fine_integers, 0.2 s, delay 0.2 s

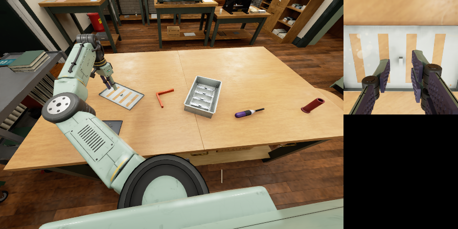R 833 278 864, 0 0 -100, 60 80 0, 30. Base. Head -8 54. Camera 228 -10 1336, 58 -8 -81, -14 -99 0
83344,27797,86435,-9990,-29785,70,2976,0,0,0,-1379,9415

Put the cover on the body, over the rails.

85529,26313,80818,-9840,-29816,70,3011,0,1,2,-1377,9415
